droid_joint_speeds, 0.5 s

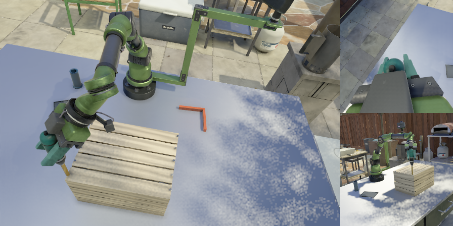R joints 8 33 19 59 -73 80 43, 596 -99 338, 46 -54 -70, -76 -64 0, 39. Camera 820 168 840, -64 1 -77, -13 98 12

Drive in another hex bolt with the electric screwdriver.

[0.00, 0.01, 0.00, 0.00, 0.00, 0.00, 0.01, 0.69]
